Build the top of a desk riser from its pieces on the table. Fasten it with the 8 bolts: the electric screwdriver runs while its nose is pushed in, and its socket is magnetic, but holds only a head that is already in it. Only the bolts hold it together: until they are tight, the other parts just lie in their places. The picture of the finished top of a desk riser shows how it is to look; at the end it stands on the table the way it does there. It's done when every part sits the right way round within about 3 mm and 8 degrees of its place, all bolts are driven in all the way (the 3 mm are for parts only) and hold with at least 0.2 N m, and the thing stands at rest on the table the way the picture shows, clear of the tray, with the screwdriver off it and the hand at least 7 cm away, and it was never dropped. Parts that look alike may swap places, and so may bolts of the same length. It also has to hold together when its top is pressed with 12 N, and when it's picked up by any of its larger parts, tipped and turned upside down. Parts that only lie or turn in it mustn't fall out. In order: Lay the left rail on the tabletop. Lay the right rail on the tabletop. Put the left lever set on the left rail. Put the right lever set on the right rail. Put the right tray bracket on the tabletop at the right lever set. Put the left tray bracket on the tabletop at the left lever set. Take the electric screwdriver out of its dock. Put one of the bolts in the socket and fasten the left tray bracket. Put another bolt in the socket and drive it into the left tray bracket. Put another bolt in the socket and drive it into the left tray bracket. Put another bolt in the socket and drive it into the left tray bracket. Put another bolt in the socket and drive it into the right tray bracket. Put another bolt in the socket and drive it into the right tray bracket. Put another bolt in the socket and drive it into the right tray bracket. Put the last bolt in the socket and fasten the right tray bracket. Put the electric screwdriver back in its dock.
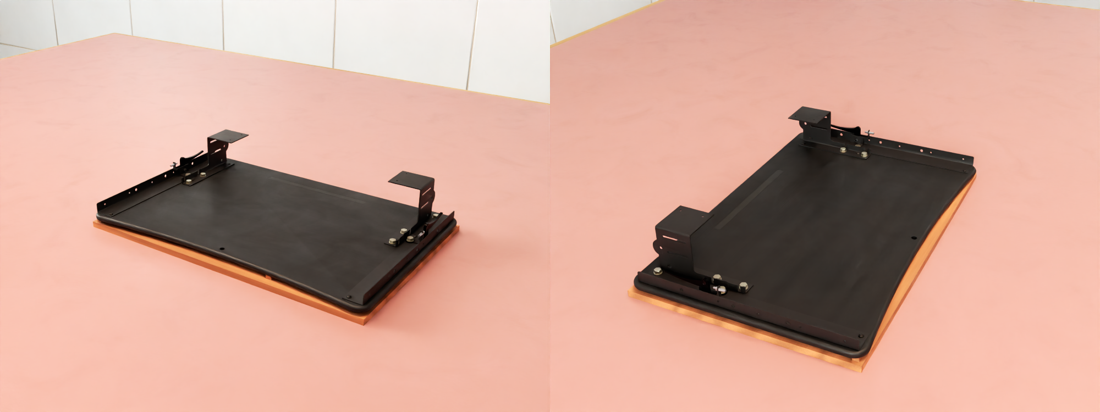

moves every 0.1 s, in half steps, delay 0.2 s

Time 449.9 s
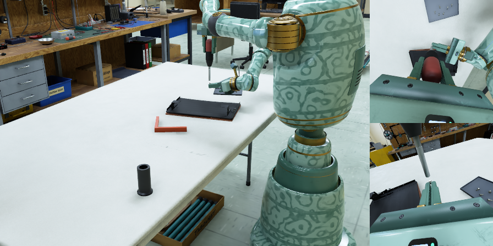C522 R533639715421523557559501581003e609592739 L534598714500600499581499442037e539553643

L502504499
L502502499
L501500498500498500500
hold
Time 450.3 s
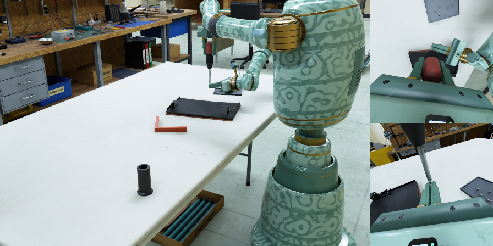C522 R533638715421523557559501581003e609592740 L534600715500600499581499442037e540555643

hold
L502498499
hold
hold
hold
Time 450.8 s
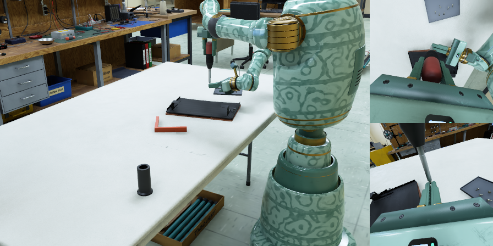C522 R533639715421523557559501581003e609592740 L534600715500600499582499442037e539555643

L501500498500486500500
L501500498500462500500
L501500498500446500500
R501498498501500502500 L501500498500442500500
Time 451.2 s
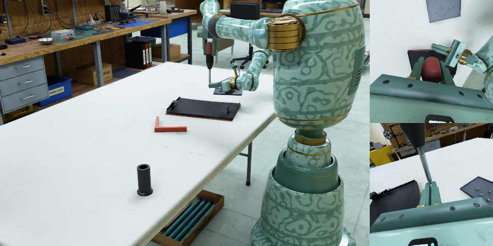C522 R533639715421523557559501581003e609592740 L534600715500600499586499449037e539555643

L503500497501442502500
L503496497501442502500
L503496497500442500500
L504496499500442500500
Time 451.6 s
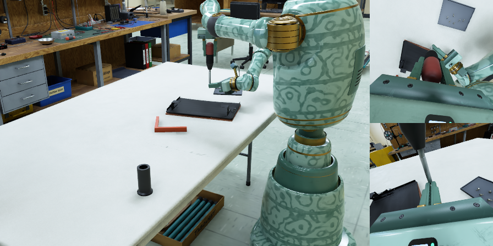C522 R533639715421522557559501581002e609593739 L534601715500600499599499484037e538554642

L504496499500442500500
L502496499500442500500
L500494500500442500500
L500494500500442500500
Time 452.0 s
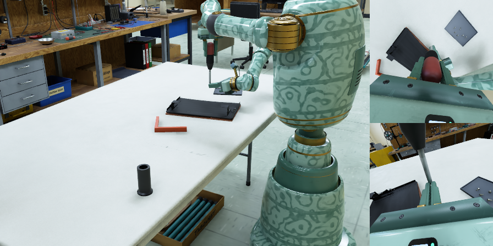C522 R533638715421522557559501581003e609593739 L534601714500600499595500532037e538553642

L500496500500442500500
L501496498501442502500
L501494498501458502500
L499492498500480500500
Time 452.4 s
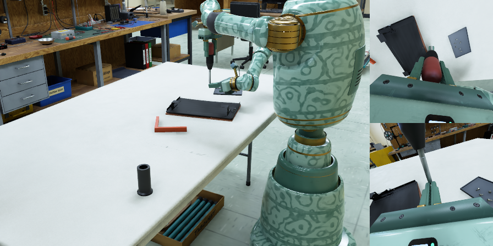C522 R533638715421522557559501581003e609593739 L534601714501600500572499569037e538551642

L500492500500496500500
hold
hold
hold
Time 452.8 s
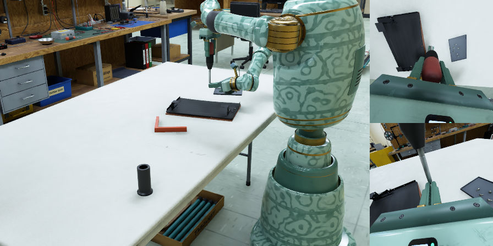C522 R533638715421522557559501581002e609593739 L534600714501600500562499579037e538550641

hold
hold
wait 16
R500500500500500500514
hold
